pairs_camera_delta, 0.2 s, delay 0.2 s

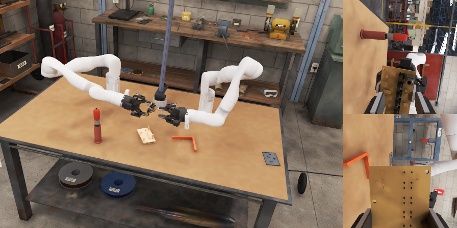R -137 -30 1800, 95 31 -8, 23 -84 -50, 67. L -50 -8 1756, -97 -12 19, -1 -82 -57, 42. Camera 1125, 8 -85 -52

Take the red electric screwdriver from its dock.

R: position x=-4 y=+20 z=+14 rotation rx=-2.0 ry=-14.5 rz=+16.8 grip=-10 | L: position x=+76 y=+17 z=-6 rotation rx=+8.5 ry=+5.3 rz=-10.8 grip=-32
